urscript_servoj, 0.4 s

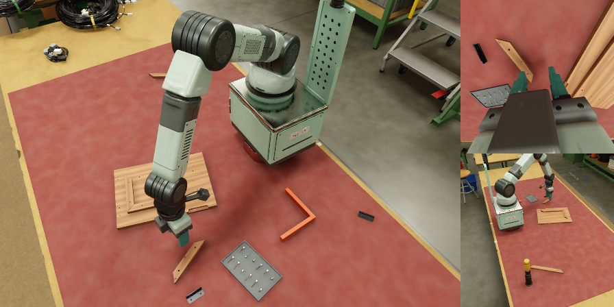R joints -25 53 2 98 -4 29 21, 453 195 839, 0 0 -100, 15 -99 0, 46. Camera 551 655 1690, -33 -57 -76, -86 51 -1
servoj([-0.4298, 0.9337, 0.0436, 1.7029, -0.0717, 0.5080, 0.3734])
rq_move(131)

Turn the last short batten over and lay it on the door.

servoj([-0.4664, 0.9705, 0.1077, 1.6627, -0.1812, 0.5197, 0.2007])
